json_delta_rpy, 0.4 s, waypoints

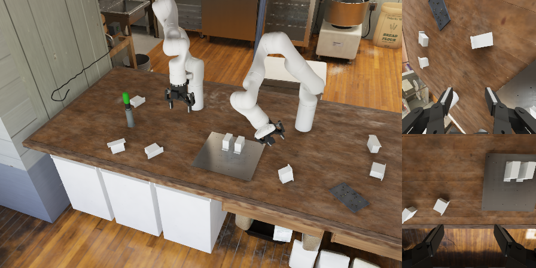R 494 -227 292, 0 0 -100, 0 100 0, 85. L 463 229 198, -37 43 -82, 36 -75 -55, 58. Camera 1689 368 1190, -72 -30 -62, -36 93 -3

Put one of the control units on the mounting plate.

{"right": {"position": {"x": 0.0, "y": -0.1, "z": 0.0}}, "left": {"position": {"x": 13.3, "y": 11.3, "z": -19.3}, "rotation": {"roll": 12.4, "pitch": -12.2, "yaw": 21.3}}}
